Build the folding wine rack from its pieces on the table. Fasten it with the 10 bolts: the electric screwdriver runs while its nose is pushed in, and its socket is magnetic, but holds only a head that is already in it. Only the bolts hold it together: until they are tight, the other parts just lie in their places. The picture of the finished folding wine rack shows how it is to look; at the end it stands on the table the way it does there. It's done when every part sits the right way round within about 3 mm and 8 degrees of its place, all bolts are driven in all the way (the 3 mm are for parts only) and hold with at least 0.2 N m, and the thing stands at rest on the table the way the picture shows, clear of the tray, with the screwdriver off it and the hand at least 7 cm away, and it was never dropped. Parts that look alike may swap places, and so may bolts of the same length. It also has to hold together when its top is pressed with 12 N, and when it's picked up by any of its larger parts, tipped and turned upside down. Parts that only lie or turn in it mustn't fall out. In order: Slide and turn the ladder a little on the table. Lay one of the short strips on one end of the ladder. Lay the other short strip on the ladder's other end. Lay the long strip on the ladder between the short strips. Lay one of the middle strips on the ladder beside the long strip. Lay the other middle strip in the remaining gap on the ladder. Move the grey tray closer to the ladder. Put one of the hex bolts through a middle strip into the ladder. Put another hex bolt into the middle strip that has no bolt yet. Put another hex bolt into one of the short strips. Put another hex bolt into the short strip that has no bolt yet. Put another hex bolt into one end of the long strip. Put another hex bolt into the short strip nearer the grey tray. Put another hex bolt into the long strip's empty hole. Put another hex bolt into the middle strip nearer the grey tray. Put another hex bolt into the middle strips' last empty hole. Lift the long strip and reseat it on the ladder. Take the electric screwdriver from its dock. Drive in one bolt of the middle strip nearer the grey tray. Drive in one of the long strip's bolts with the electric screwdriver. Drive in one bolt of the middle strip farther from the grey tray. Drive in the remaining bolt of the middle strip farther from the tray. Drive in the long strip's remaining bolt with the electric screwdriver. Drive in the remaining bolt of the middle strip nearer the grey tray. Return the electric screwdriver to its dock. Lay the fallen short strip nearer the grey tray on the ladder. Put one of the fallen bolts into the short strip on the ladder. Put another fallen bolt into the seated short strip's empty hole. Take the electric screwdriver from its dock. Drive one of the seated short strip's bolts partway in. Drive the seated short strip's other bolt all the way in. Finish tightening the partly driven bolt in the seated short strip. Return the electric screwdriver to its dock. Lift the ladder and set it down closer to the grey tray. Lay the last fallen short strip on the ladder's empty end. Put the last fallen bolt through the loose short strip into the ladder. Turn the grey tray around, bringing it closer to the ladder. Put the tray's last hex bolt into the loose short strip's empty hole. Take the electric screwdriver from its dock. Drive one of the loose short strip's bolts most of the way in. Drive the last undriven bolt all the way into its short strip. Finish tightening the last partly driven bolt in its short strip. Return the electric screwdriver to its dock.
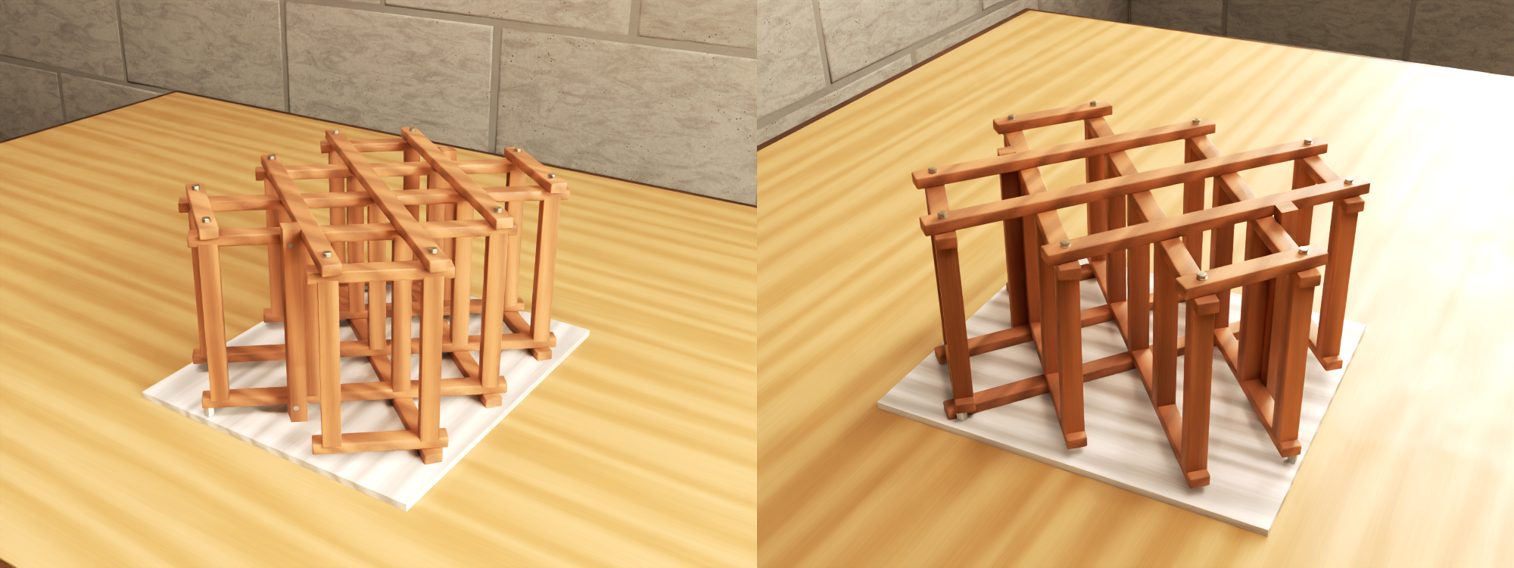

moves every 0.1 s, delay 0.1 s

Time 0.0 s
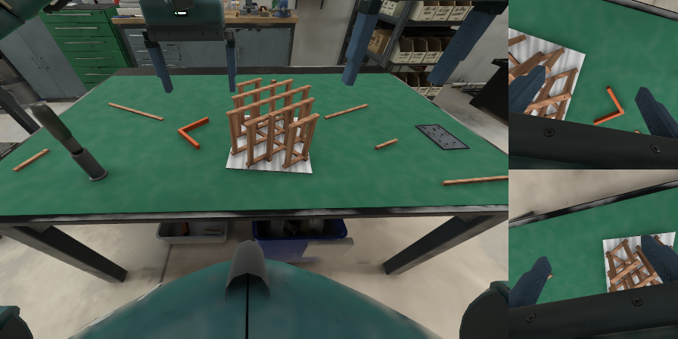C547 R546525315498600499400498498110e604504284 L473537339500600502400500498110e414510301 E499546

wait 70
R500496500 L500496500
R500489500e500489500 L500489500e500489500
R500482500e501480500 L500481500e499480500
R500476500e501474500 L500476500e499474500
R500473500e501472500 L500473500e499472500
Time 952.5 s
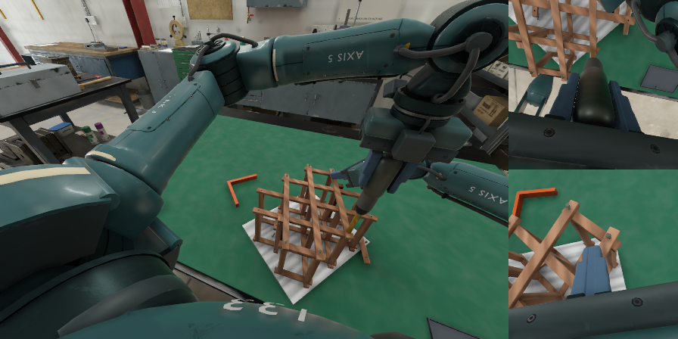C541 R558596354465570563586498551000e602543251 L552558308500600499593499462034e485520336 E537540

L501505501
L501505501
hold
Le501511502
hold
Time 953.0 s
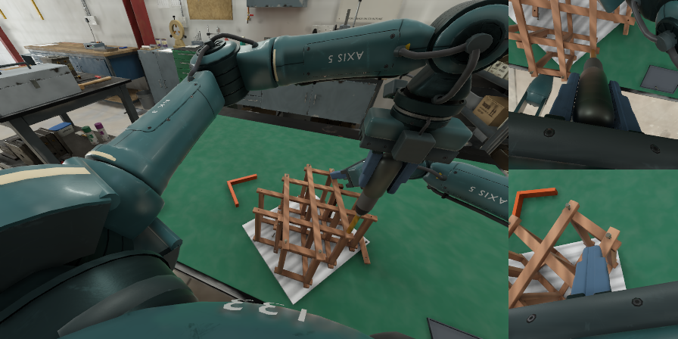C541 R558596354465570562586498551000e602543251 L552558308500600499593499462034e485520336 E537540

hold
L501503501
L501501501e498495500
L501498501
L500497501e496490499
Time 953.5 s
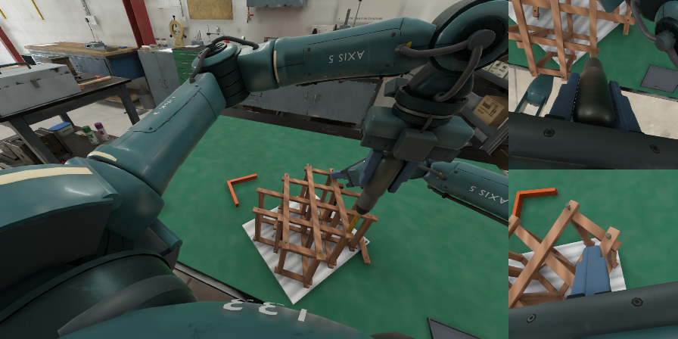C541 R558596354465570562586498551000e602543251 L552558308500600499593499462034e485521336 E537540

L500496501
L500493501
L500490500
L500490500
L501493500
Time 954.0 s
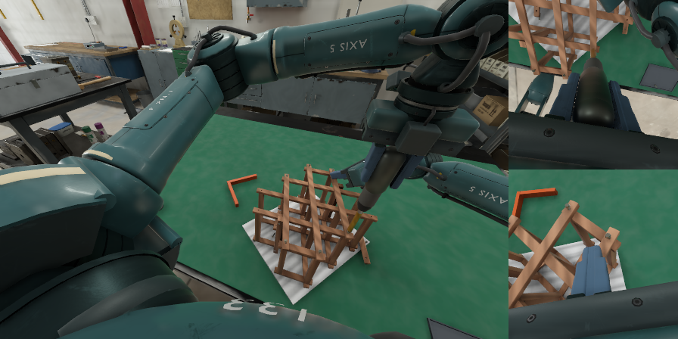C541 R558596354465570562586498551000e601543251 L552555307500600499592499462034e484517336 E537540

L501497501
hold
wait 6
R500508498 L500499501
R501507498 L500497500
R501503499 L497495498
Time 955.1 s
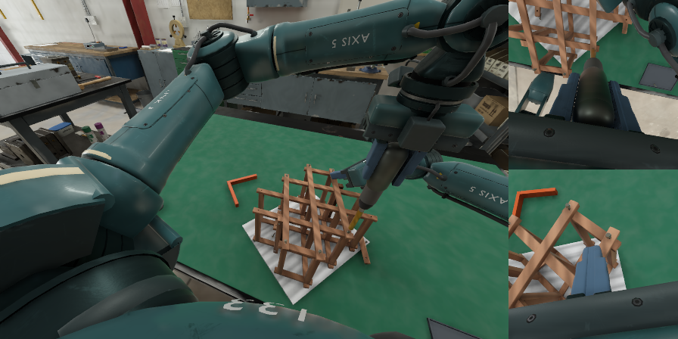C541 R558596354465570562586498551000e601543251 L552554308500600499593499462034e484517335 E537540

R501498499 L493494495e493491499
R499492499 L486494491e486484499
R496487499 L479495486
R488487497500498500500 L473497482
R479493495500494500500 L471499481
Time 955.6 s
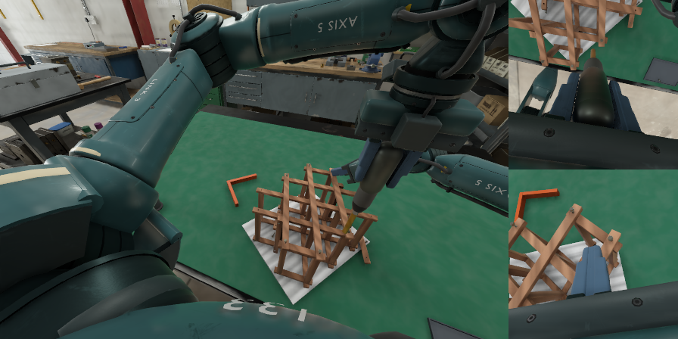C541 R557592353465571561586498551000e601540251 L545551303501600499592499462034e480512335 E537540

R471497494500491500500 L472499482
R466500493500490500500 L475499484
R468503493500491500500 L482499488
R475506495500494500500 L489499492
R485508497500497500500 L495499496
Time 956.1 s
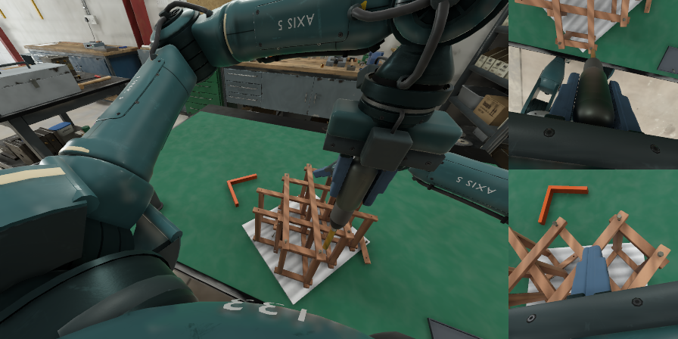C541 R543591350457571556578498563000e599540253 L533551295501600499593499462034e472510337 E537540

R493510498
R498511499
R500510500
R500508500
R501508500
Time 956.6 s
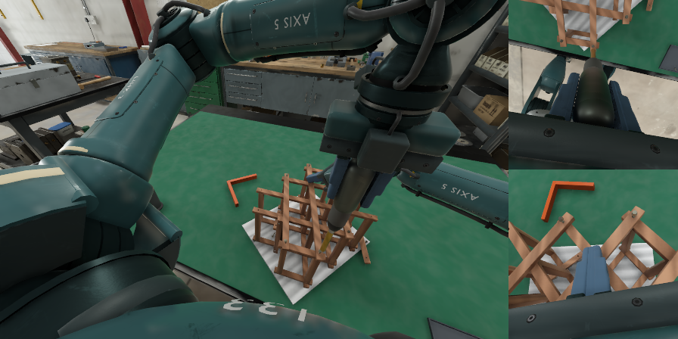C541 R539595349455571555576498565000e597543255 L532551294500600499593499462034e471510337 E537540

R501509500 L500500501
hold
hold
hold
hold
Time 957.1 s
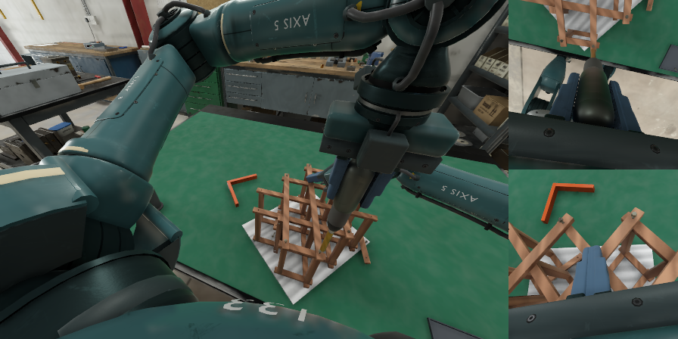C541 R539595350455570556576498565000e598544255 L532551294500600499592499462034e471510337 E537540

hold
hold
hold
hold
hold
hold
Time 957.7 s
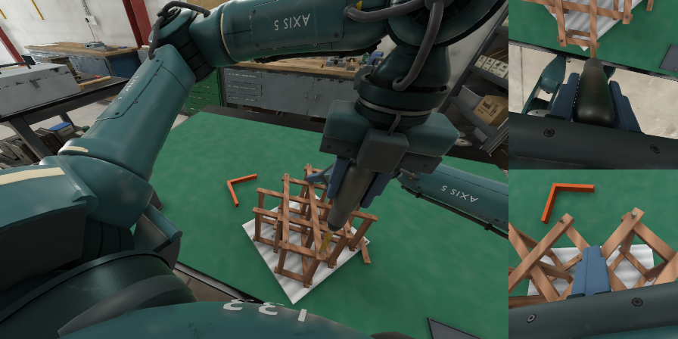C541 R539595350455570556576498565000e598544255 L532551294500600499592499462034e471510337 E537540

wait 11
L501502502
L501506504
L501509504
L501509504
L501507503
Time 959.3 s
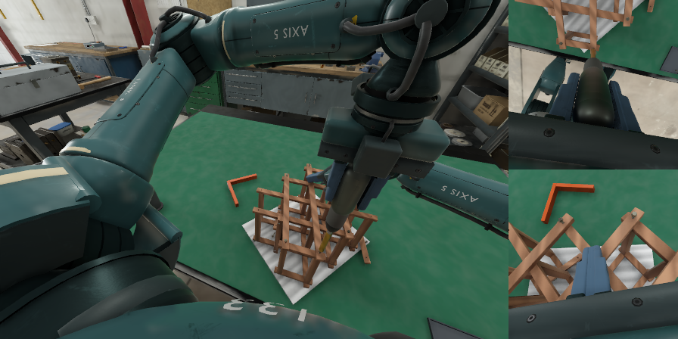C541 R539595350455569556576498565000e598544255 L532553295500600499593499462034e471512338 E537540

L501506501
L501505501
L500506501
L500505501
hold
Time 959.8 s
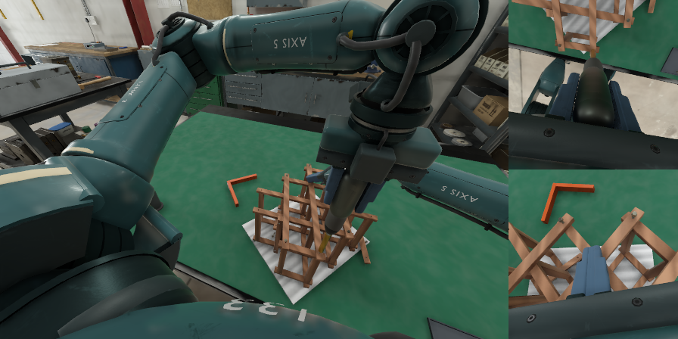C541 R539595350455570556576498565000e598544255 L532556296501600499592499462034e471513338 E537540

hold
R501510499
hold
L500504501
hold
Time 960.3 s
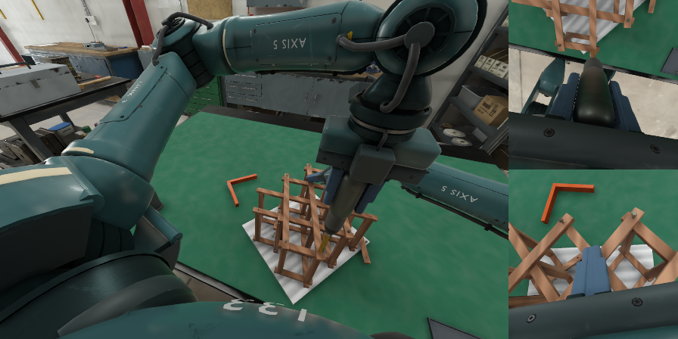C541 R539595350455569556576497565000e598544255 L532556296501600499592499462034e471513338 E537540

hold
hold
L501504501
hold
hold
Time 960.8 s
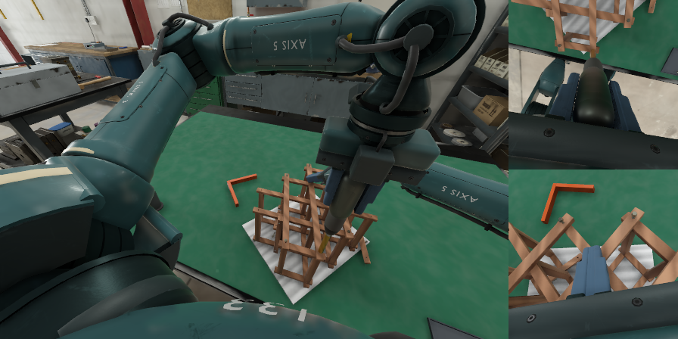C541 R539595350455569556576497565000e598544255 L532556296501600499593499462034e471513338 E537540

L500504501
hold
hold
L501504501
hold
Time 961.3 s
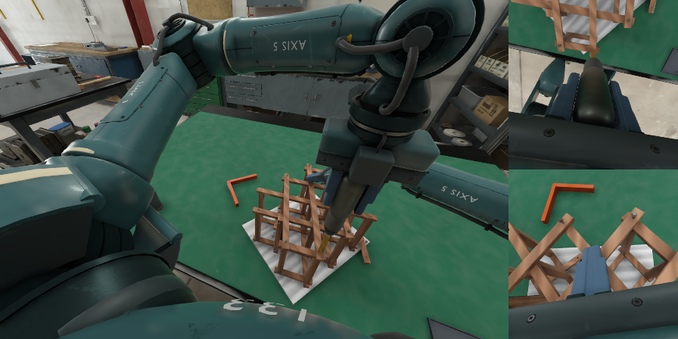C541 R539595350455569556576497565000e598544255 L532557296501600499593499462034e471513339 E537540

hold
hold
hold
hold
hold
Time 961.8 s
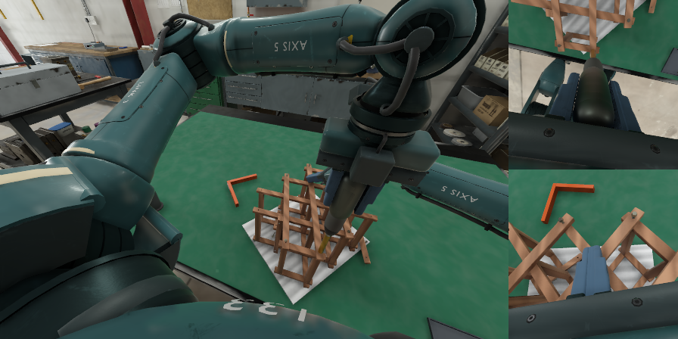C541 R539595350455569556576497565000e598544255 L532557296500600499593499462034e472514338 E537540

Le505518505
hold
hold
hold
L500504501
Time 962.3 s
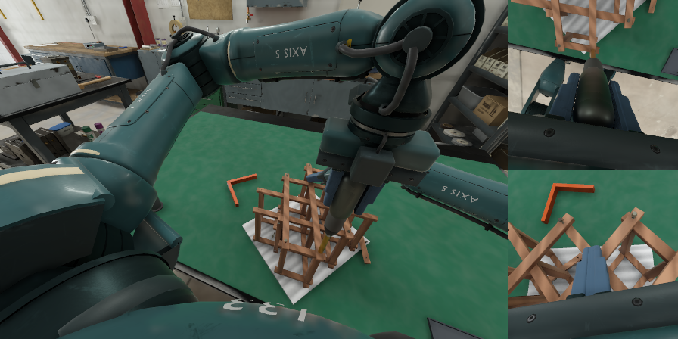C541 R539595350455569556576498565000e598544255 L532557296500600499593499462034e473518339 E537540

hold
hold
hold
L501504501
hold
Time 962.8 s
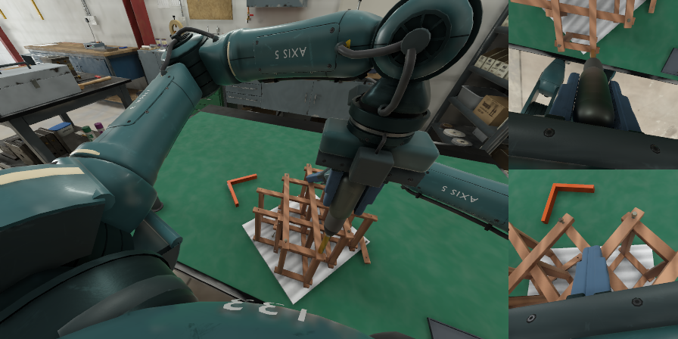C541 R539595350455569556576498565000e598544255 L532557296500600499593499462034e473518340 E537540

hold
L500504501
hold
hold
L501504501
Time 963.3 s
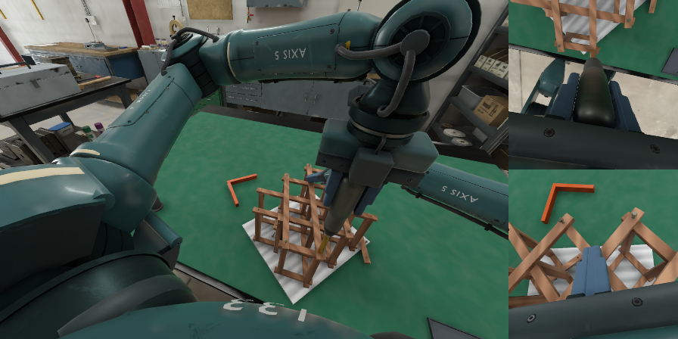C541 R539595350455569556576498565000e598544255 L532557296500600499593499462034e473518340 E537540

hold
hold
L500504501
hold
L501505501
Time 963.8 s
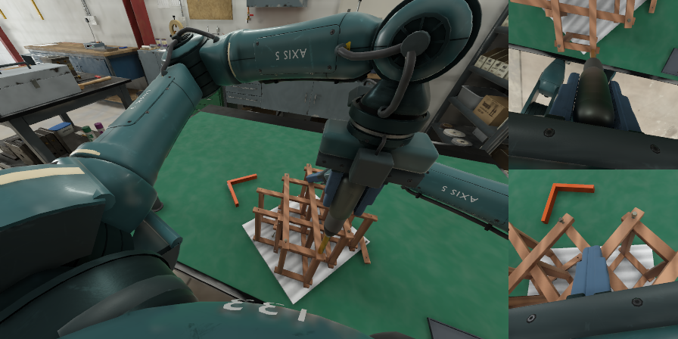C541 R539595350455569556576498565000e598544255 L532557296500600499593499462034e473518340 E537540

hold
L501504501
hold
hold
L500504501
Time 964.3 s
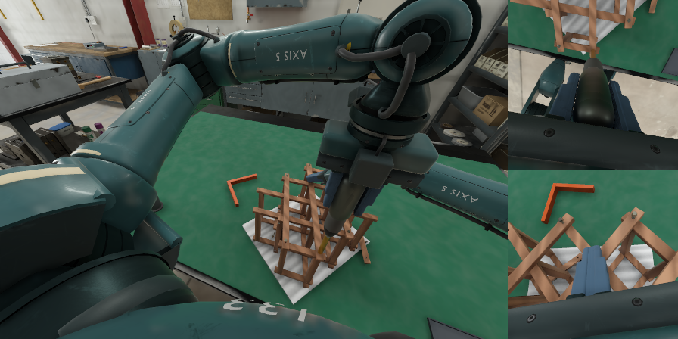C541 R539595350455569556576497565000e598544255 L532558296500600499593499462034e473518340 E537540

hold
hold
L501505501
hold
hold
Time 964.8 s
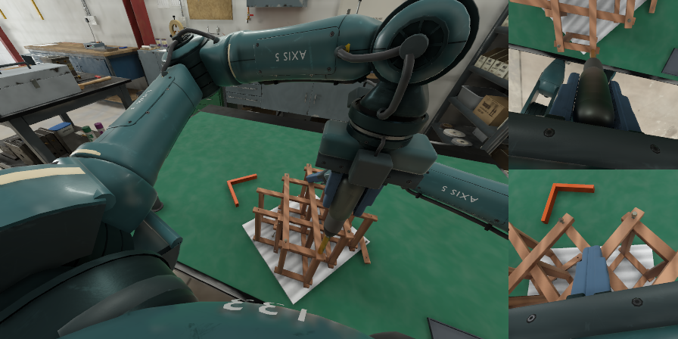C541 R539595350455569556576497565000e598544255 L532558296500600499593499462034e473518340 E537540

hold
hold
hold
hold
hold
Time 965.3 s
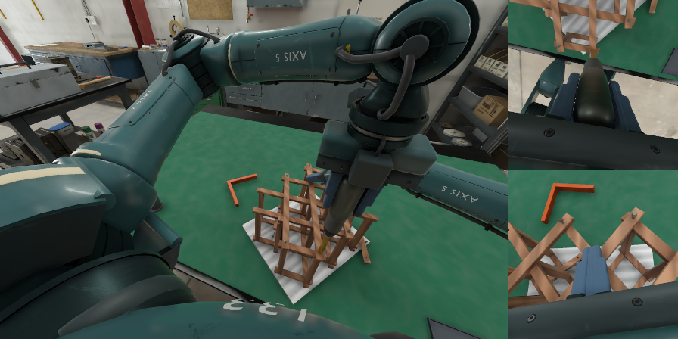C541 R539595350455569556576497565000e598544255 L532558296500600499593499462034e473518340 E537540

hold
L500505501
hold
hold
hold
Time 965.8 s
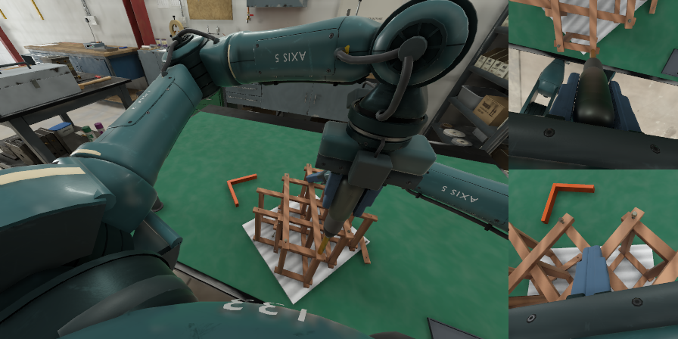C541 R539595350455569556576497565000e598544255 L532558296500600499593499462034e473518340 E537540

L501504501499501500500
hold
hold
L500505501
hold
hold
